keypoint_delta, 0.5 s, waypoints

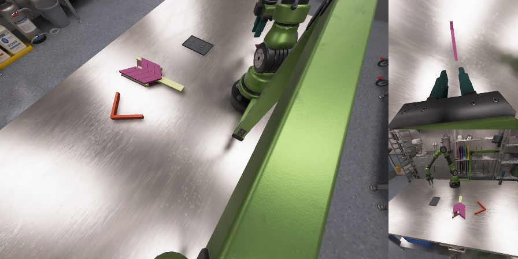R 307 435 714, -1 100 2, 10 2 -100, 28. Camera 1282, 0 92 40, 100 0 0

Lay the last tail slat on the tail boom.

R565531497503502504501499484
